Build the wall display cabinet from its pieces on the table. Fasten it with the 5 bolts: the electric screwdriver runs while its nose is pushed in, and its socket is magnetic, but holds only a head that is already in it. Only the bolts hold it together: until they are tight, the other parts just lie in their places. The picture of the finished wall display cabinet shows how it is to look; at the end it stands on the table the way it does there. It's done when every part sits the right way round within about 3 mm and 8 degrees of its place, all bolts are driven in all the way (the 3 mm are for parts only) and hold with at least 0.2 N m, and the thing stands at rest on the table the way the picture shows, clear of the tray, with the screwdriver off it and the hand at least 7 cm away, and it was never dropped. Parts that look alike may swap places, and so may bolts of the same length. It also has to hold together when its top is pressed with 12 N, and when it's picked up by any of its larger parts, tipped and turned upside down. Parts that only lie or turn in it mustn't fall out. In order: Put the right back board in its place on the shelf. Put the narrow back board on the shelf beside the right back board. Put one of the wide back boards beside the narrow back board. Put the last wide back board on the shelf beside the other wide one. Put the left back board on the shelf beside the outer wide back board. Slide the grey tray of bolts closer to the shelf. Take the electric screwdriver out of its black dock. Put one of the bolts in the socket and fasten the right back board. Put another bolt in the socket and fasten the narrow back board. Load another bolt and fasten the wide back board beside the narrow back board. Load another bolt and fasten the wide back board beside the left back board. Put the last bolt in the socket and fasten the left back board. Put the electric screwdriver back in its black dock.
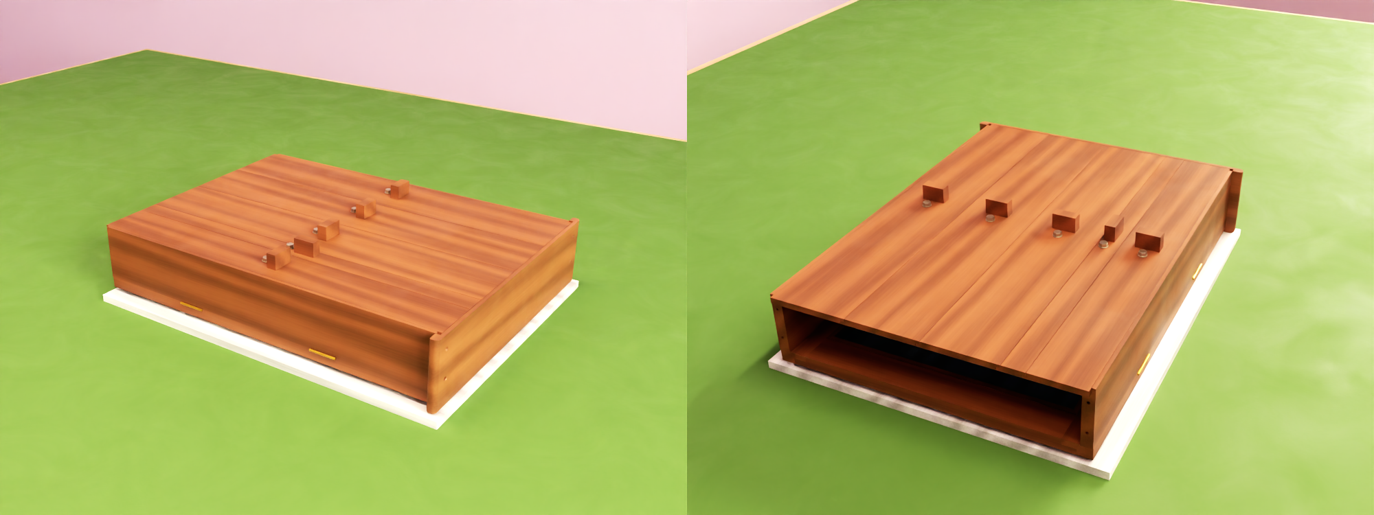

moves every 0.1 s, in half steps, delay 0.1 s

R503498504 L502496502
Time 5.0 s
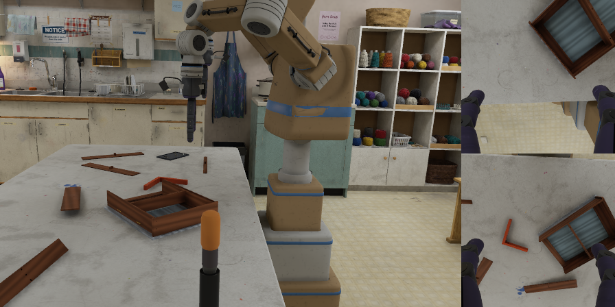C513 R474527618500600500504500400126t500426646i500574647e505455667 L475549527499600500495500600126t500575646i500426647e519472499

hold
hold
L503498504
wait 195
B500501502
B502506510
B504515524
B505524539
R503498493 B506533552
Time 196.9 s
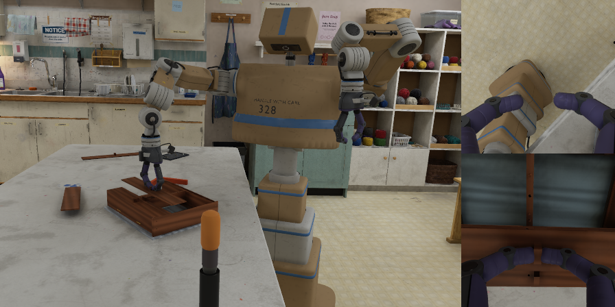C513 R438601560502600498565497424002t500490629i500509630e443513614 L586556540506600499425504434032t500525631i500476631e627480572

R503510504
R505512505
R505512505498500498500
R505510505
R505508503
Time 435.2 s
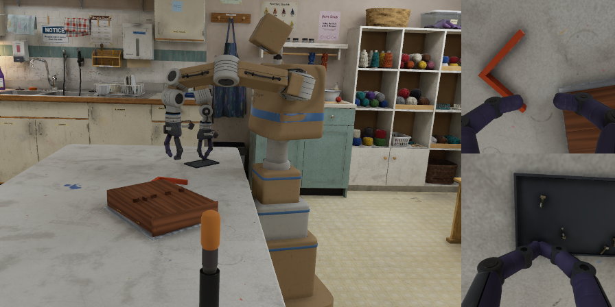C513 R467618750499600500428500431000t500498644i500504645e462524793 L446595631500600504555503416032t500524630i500476631e497509616

R507498491
R507498493
R509498493
R509498493
R509498491
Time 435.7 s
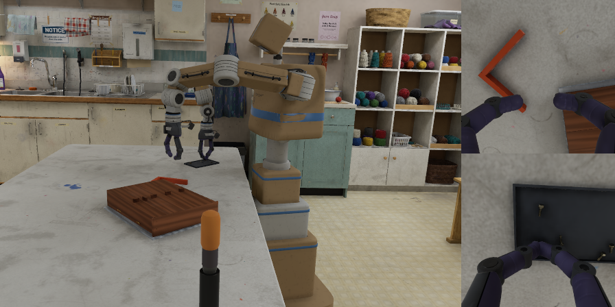C513 R469618748499600500428500431000t500498644i500504645e461525791 L446595631500600504555503416032t500524630i500476631e497509616

R509498491
R507498493
R505498495
hold
hold
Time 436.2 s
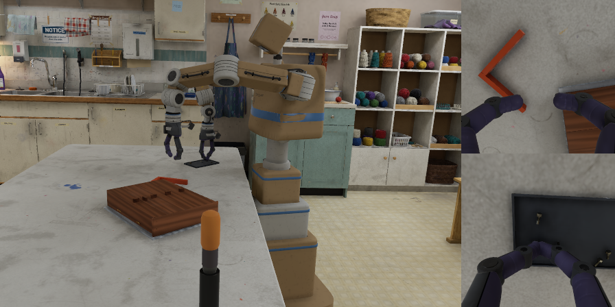C513 R470618746499600500428500431000t500498644i500504645e461525789 L446595631500600504555503416032t500524630i500476631e497509616

hold
Re509554521
hold
hold
hold
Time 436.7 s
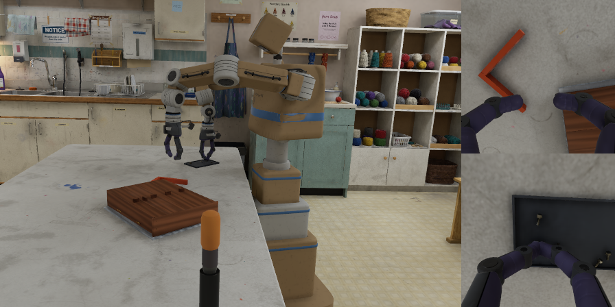C513 R471618746500600500428500431000t500498644i500504645e462532791 L446595631500600504555503416032t500524630i500476631e497509615

R502492500
R502482502e498480498
R495476497e495468495
R484478490e494464489
R469482481e493462481
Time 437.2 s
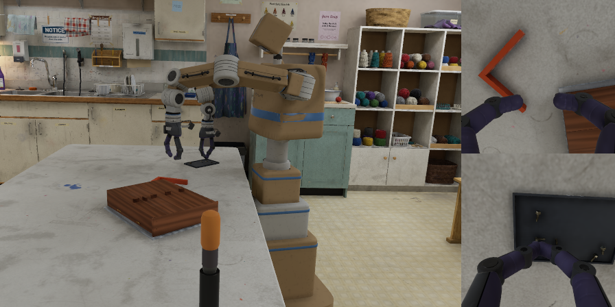C513 R469615746499600500428499431000t500498644i500504645e462528791 L446595631500600504555503416032t500524630i500476631e497509616

R456484474
R449484471
R447486470
R449488469500500500500
R451488469
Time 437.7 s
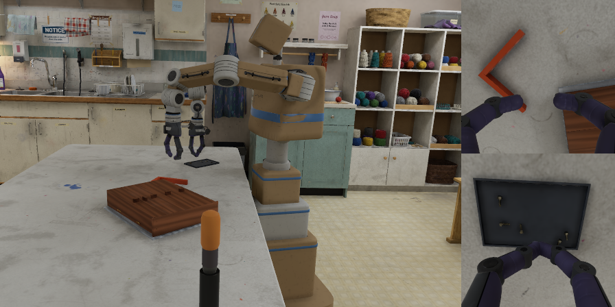C513 R457612739500600501428500431000t500498644i500504645e460522785 L446595631500600504555503416032t500524630i500476631e497510615

R468490477e498490474
hold
hold
R502496502
hold
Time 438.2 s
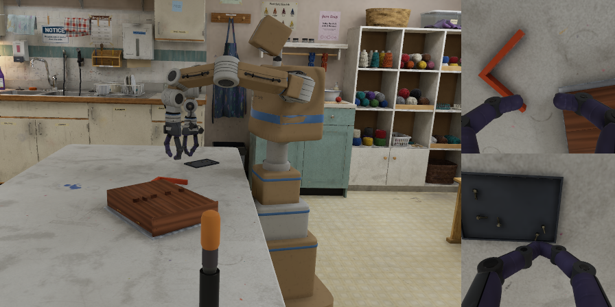C513 R451611735500600501428500431000t500498644i500504645e459520780 L446595631500600504555503416032t500524630i500476631e497510615

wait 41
R502500500
R502512500
R502524500
R502526502
R502522502
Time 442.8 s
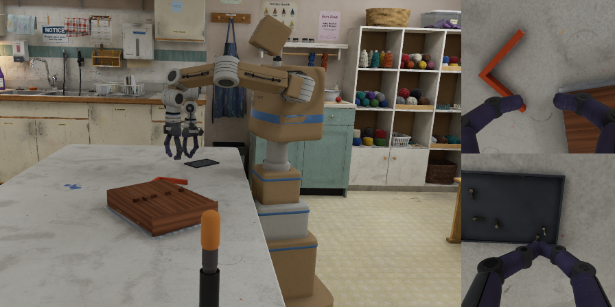C513 R451614735500600501428500431000t500498644i500504645e459522780 L446595631500600504555503416032t500524630i500476631e497510615

R502512500
hold
hold
hold
R502496502
hold
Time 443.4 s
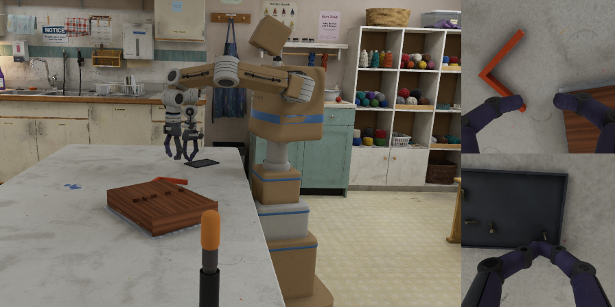C513 R451617735500600501428500431000t500498644i500504645e459525780 L446595631500600504555503416032t500524630i500476631e497510615

hold
hold
R502500500
R504502499
R504504499
R502506498
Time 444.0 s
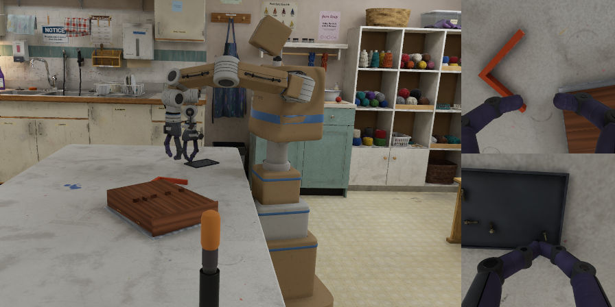C513 R451618735500600501428500431000t500498644i500504645e459525780 L446595631500600504555503416032t500524630i500476631e497510615

R502506500
R502496502t500521487i500467477
R502496502t500518490i500472482
R502498500t500514492i500477486
Rt500515492i500475485
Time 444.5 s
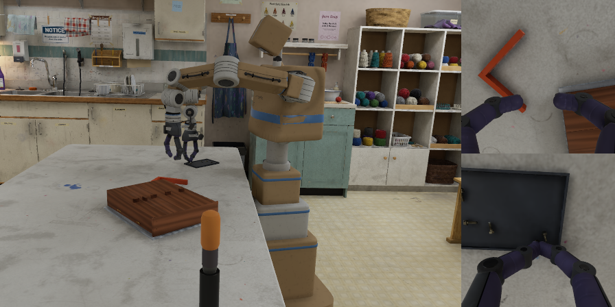C513 R451618735500600501428500431000t500497644i500504645e459525780 L446595631500600504555503416032t500524630i500476631e497510615

Rt500513493i500479488
Rt500509496i500484492
Rt500506498i500490495
Rt500507497i500488494
Rt500508496i500487493
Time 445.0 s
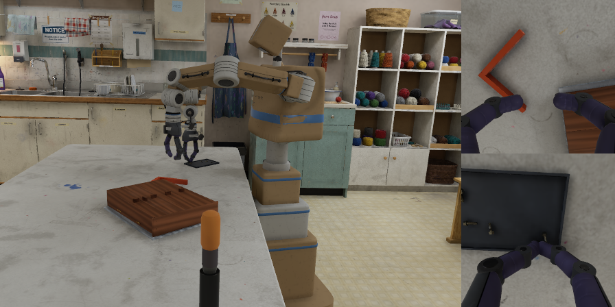C513 R451618735500600501428500431000t500496645i500505646e459525779 L446595631500600504555503416032t500524630i500476631e497510615

Rt500509495i500485492
Rt500510495i500484492
R506498499t500511495i500483491
R510498498t500511494i500482490
R512498496t500512494i500480489
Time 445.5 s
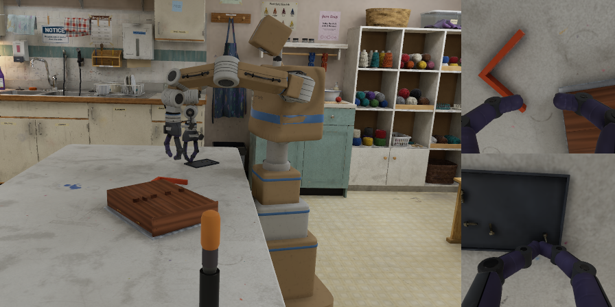C513 R451618735499600500428500431000t500497645i500505646e459525779 L446595631500600504555503416032t500524630i500476631e497510615

R514498496t500513493i500479488
R514498498i500478488
R512498498t500514492i500477486
R512498498t500515492i500476486
R512498498t500516491i500475485
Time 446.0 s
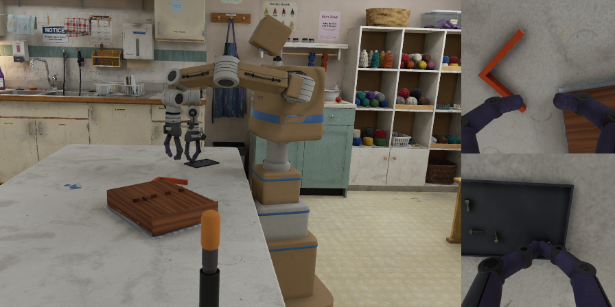C513 R454618734499600501428500431000t500497645i500505646e459526779 L446595631500600504555503416032t500524630i500476631e497510615

R512498498i500474484
R512498498t500512493i500479488
R512498496t500508496i500485492
R512498496t500504498i500491496
R512498498t500503499i500493497
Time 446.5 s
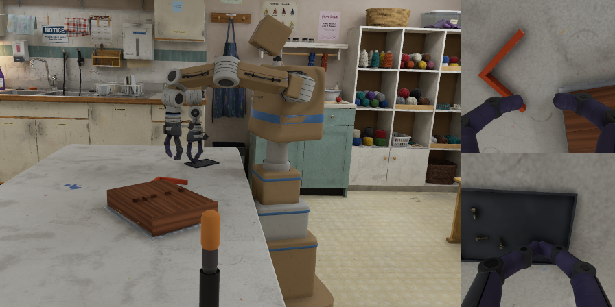C513 R456618733499600501428500431000t500497645i500505646e459526779 L446595631500600504555503416032t500524630i500476631e497510615

R512498498
Rt500505498i500492496
hold
R504498499t500506497i500490495
Rt500507497i500489495
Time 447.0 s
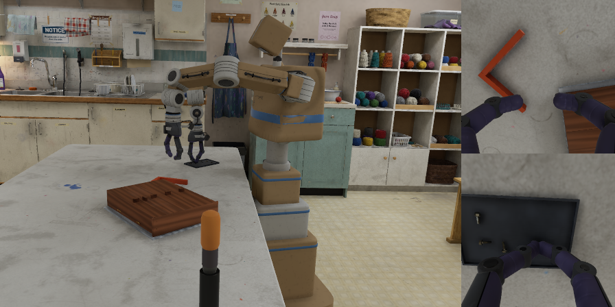C513 R458618733499600501428500431000t500496645i500505646e459526778 L446595631500600504555503416032t500524630i500476631e497510615

Ri500488494e507562517
Rt500508496i500487493
R501500506t500509496i500485493
R500498502500500500500t500509495
R502494500t500510495i500484492
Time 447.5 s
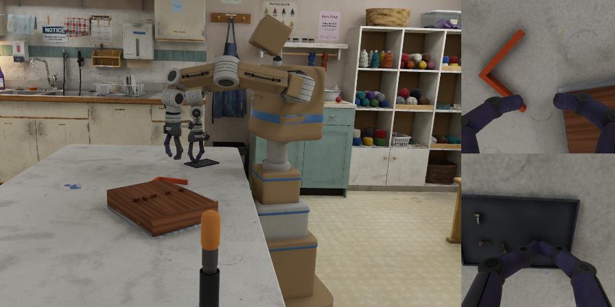C513 R458618733500600500428500431000t500497645i500505646e460534780 L446595631500600504555503416032t500524630i500476631e497510615

R504484499t500511495i500482491
R506474501t500510495i500483491e496472499
R509462505t500504497i500491495e496456501
R513452506t500492500i500504499e498444502
R515442508t500484501i500513500e501434504
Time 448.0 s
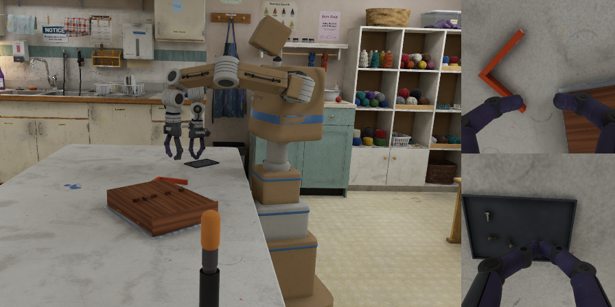C513 R459612733500600500428500431000t500496645i500505646e459529781 L446595631500600504555503416032t500524630i500476631e497510615

R518436509t500489501i500510501e503426506
R520434511t500484501i500518501e509422507
R520430511t500493500i500509501e515418508
R522430509t500485500i500517500e520422509
R519438507i500512500
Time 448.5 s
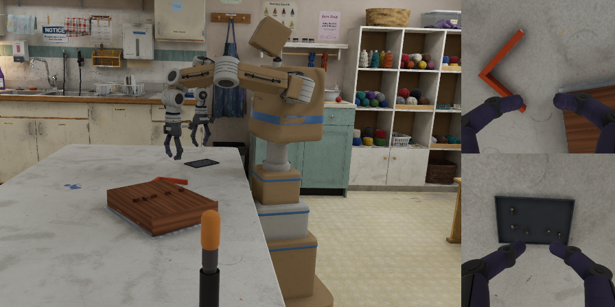C513 R463596736499600500427499431029t500477646i500522647e461509783 L446595631500600504555503416032t500524630i500476631e497510615

R513464504i500509500
hold
hold
hold
hold
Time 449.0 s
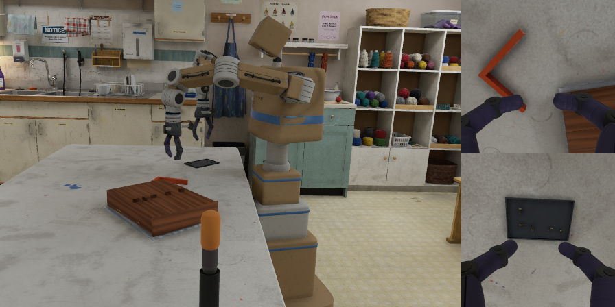C513 R465590737500600500427500431049t500467646i500533647e464502784 L446595631500600504555503416032t500524630i500476631e497511615

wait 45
Lt500502503i500497503
Lt500513511i500486511
Lt500532517i500468517
Lt500543513i500459513
Lt500534505i500465505
Lt500519499i500480499
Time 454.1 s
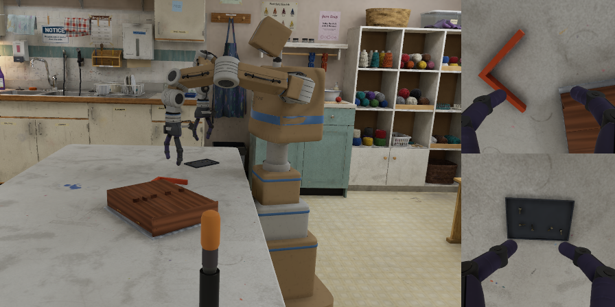C513 R465590737500600500428500431049t500467646i500533647e464502784 L446595631500600504555503416077t500547645i500454645e497511615

hold
hold
hold
hold
hold
hold
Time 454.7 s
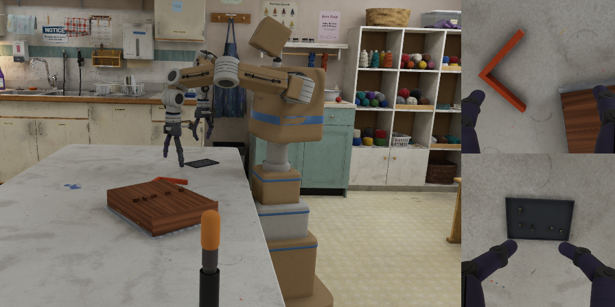C513 R465590737500600500428500431049t500467646i500533647e464502784 L446595631500600504555503416126t500574646i500427647e497511615

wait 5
L506474499
L512436496e512452502
L521410495e522426499
L532404495
L538408494e534432495
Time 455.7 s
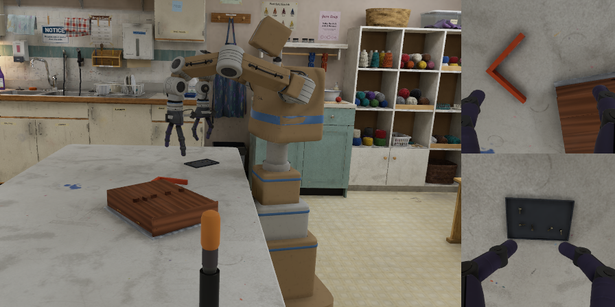C513 R465590737500600500427500431049t500467646i500533647e464501784 L448581630500600504555503416126t500574646i500427647e500501614

L541410492
L545410489e544432497
L548406486
L539430488e535452503
L519468495
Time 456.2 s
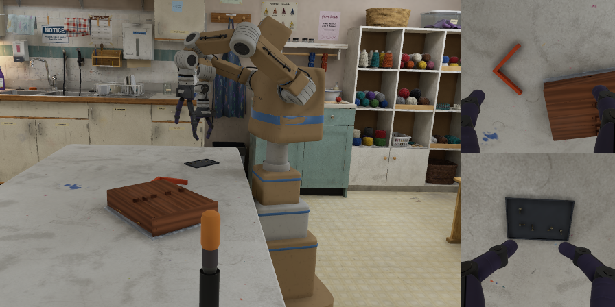C513 R465590737500600500427500431049t500467646i500533647e464502784 L459558627499600504555504416126t500574646i500426647e512483611

hold
L502498502
hold
hold
hold
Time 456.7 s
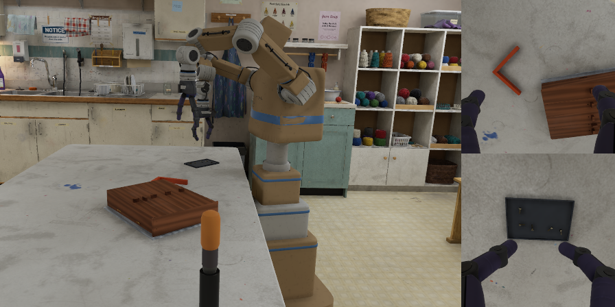C513 R465590737500600500428500431049t500467646i500533647e464502784 L460556627500600504555503416126t500574646i500426647e515480611

hold
hold
B501502500
B502508501
B504514502
R503496495500500500500 B505520504
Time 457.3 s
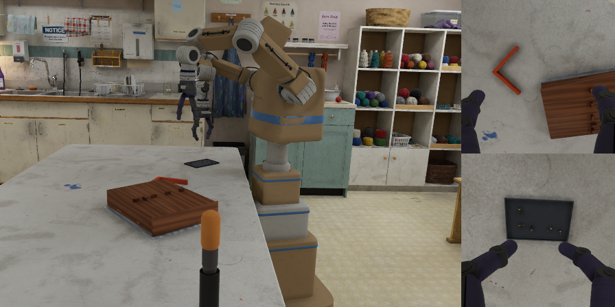C513 R465590736500600500428500431049t500467646i500533647e464502783 L460556627500600504555503416126t500574646i500426647e515480610

B507527505
B509534505
B511539506
B512544508
B513549508
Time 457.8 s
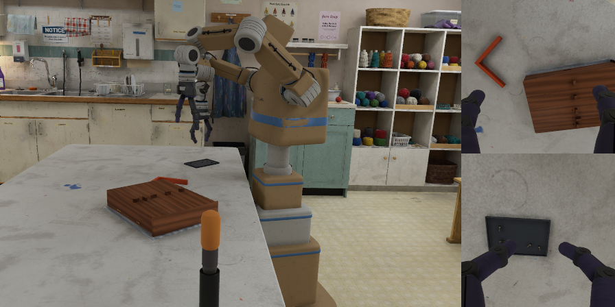C513 R464590718500600500429500430049t500467646i500533647e462502765 L461556608500600504556503417126t500574646i500426647e516480593

B514554509
B515558510
B517563510
B518565510
B518568511
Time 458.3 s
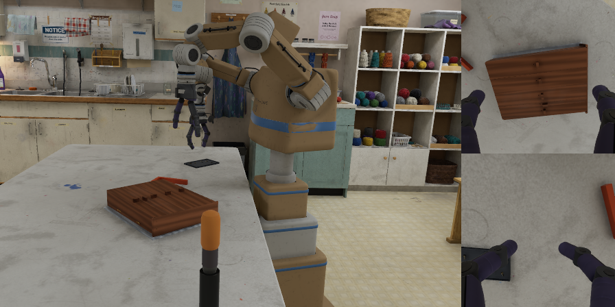C513 R464590689500600500431500428049t500467646i500533647e460502732 L464556579500600504559503419126t500574646i500426647e520480561

B518570512
B519572512
B519571512
B518571512
B518572512
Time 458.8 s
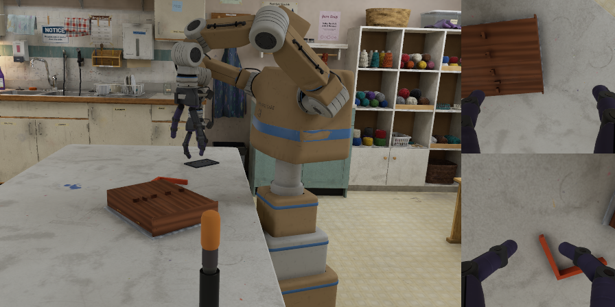C513 R465590642500600500434500425049t500467646i500533647e459502689 L470556532500600504562503422126t500574646i500426647e526480521

B519570512
B519571511
B518568511
B517564511
B516562510
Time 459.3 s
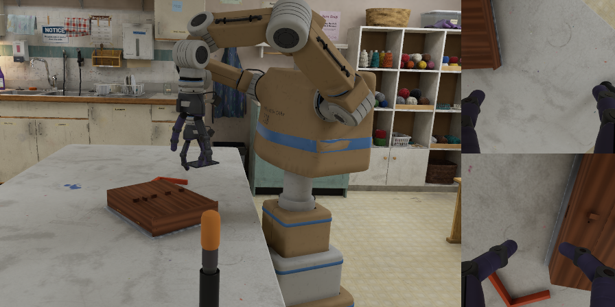C513 R467590599500600500438500422049t500467646i500533647e459502647 L477556490500600504566503425126t500574646i500426647e533480482

B515558509
B514554509
B513549508
B512543507
B510537506
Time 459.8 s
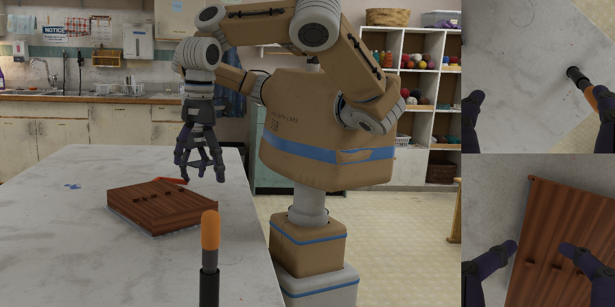C513 R471590566500600500440500420049t500467646i500533647e461502613 L484556457500600504568503427126t500574646i500426647e541480451

B508531505
B507525504
B505519503
B503512502
B502506501
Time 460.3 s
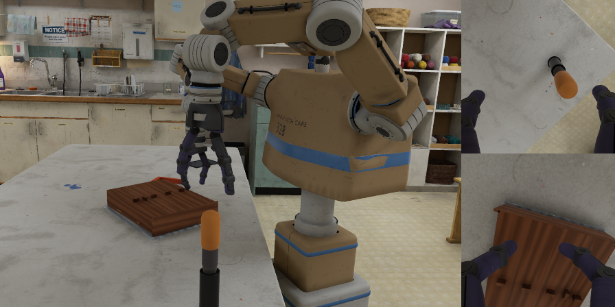C513 R473590548500600500442500419049t500467646i500533647e463502595 L489556439499600504569503428126t500574646i500426647e545480434

hold
hold
hold
hold
hold
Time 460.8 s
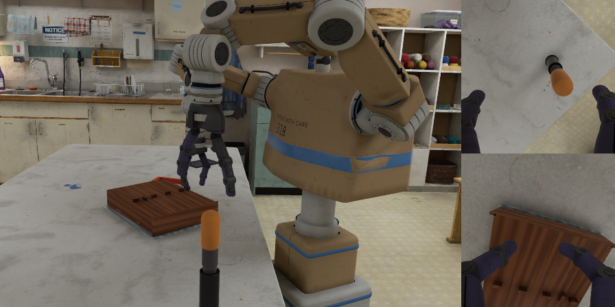C513 R473590547500600500442500419049t500467646i500533647e463502593 L489556438499600504570503428126t500574646i500426647e546480433

hold
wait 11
Lt500497500i500504500
L504496497500510500500t500494502i500509503
L507496495500522500500t500484504i500525505
L510496488498536500500t500475504i500538504
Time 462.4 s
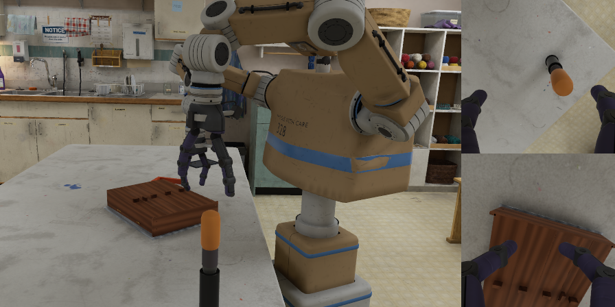C513 R473590547500600500442500419049t500467646i500533647e463502593 L489556438500600504569503428126t500572646i500429647e546480433

L512496484498546500500t500471503i500545500
L511498480498554500500t500479500i500531497
L513498478498556500500t500514496i500481496
L515498477498556502500t500506495i500479496
L515498479500554502500t500499496i500486497
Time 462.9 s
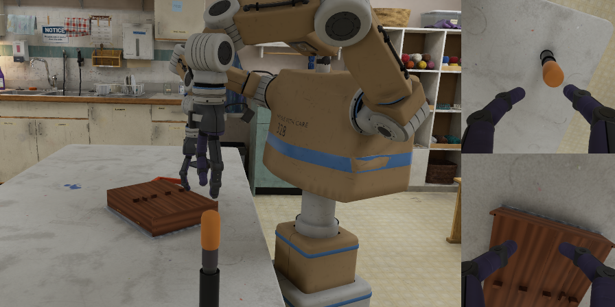C513 R473590547500600500442500419049t500467646i500533647e463502593 L490556433501600503531502405054t500543650i500473650e548478432

L513498482500554500500t500491498i500499498
L511500482498554500500t500496499i500501499e497504496
L510504486496556501500
L509510491498554500500e497510492
L507510493498546500500
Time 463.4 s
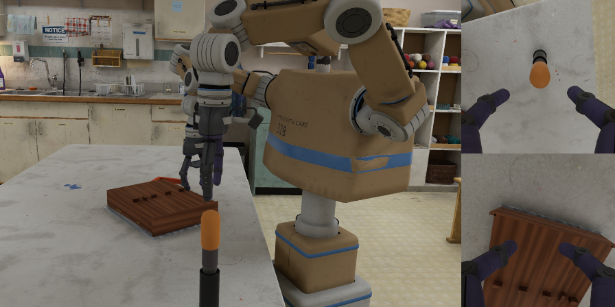C513 R473590547500600500442500419049t500467646i500533647e463502593 L492556429501600502486502401070t500544646i500457647e551477430

L505510495498534500500e492514489
L504504497498520500500
hold
hold
hold
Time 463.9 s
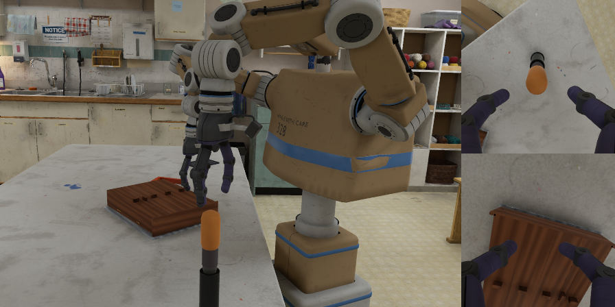C513 R473590547500600500442500419049t500467646i500533647e463502593 L493559427501600500455500411070t500544646i500457646e551479428

hold
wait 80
L502502502
L500512502
L499526504
L497542507
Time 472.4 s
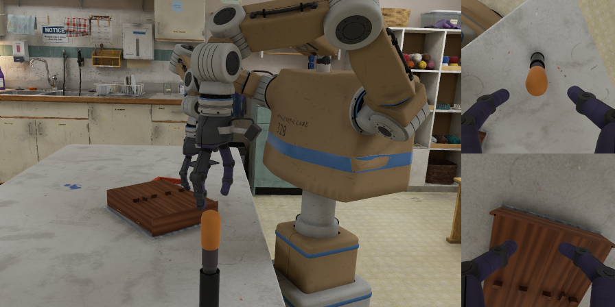C513 R473590547500600500442500419049t500467646i500533647e463502593 L493561428501600500456500410070t500544646i500457646e550479428

L497552507
L499554506e485540480
L501554504t500498500i500503500
L505554503t500492499i500512499
L507550503t500484498i500523496
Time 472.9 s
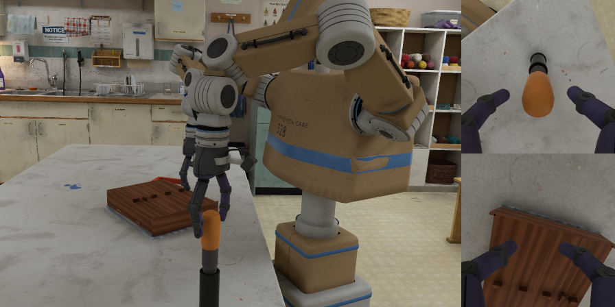C513 R473590547500600500442500419049t500467646i500533647e463502593 L492575429501600500456500410068t500543646i500459646e547488424

L504548501t500500501i500499500
L500544502t500501501i500496501e488538486
L500536502
L500526500
L502516500
